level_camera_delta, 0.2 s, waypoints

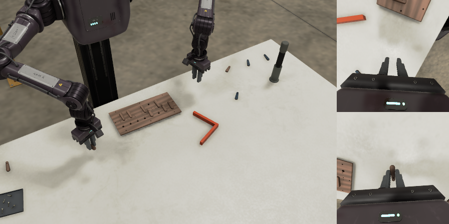R -312 1086 817, 0 100 0, -62 0 -78, 13. L 135 1055 1190, -1 100 0, -65 0 76, 21. Base. Camera 1148, 0 74 68, 100 0 0

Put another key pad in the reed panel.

R531500544500513500487 L500500500 B500500500
